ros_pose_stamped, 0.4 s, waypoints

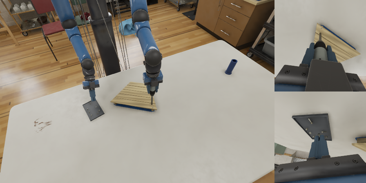R 417 -236 54, 62 -18 -76, -8 95 -29, 2. L 602 97 177, -1 0 -100, -22 -98 0, 33. Base. Camera 1102 -160 832, -61 20 -76, 38 92 -6
right_pose: {position: {x: 0.4172, y: -0.2363, z: 0.0541}, orientation: {x: -0.087, y: 0.935, z: -0.126, w: 0.319}}
right_gripper: {position: 0.0018}
left_pose: {position: {x: 0.6018, y: 0.0968, z: 0.1769}, orientation: {x: -0.994, y: 0.109, z: 0.003, w: 0.000}}
left_gripper: {position: 0.0327}
base: {forward: 0.0000, left: 0.0000, turn_left: 0.000}

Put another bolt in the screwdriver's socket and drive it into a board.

right_pose: {position: {x: 0.4174, y: -0.2273, z: 0.0576}, orientation: {x: -0.286, y: 0.869, z: -0.225, w: 0.334}}
right_gripper: {position: 0.0002}
left_pose: {position: {x: 0.6011, y: 0.0972, z: 0.1716}, orientation: {x: -0.994, y: 0.110, z: 0.003, w: 0.000}}
left_gripper: {position: 0.0000}
base: {forward: 0.0000, left: 0.0001, turn_left: 0.000}
